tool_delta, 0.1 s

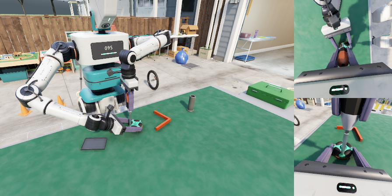R -56 565 697, 71 46 53, 59 2 -81, 77. L -82 427 679, 0 100 1, -44 -1 90, 30. Base. Camera 583, 1 48 88, 100 -2 0

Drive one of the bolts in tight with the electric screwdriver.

R496500501500499500490 L500500505500500500490
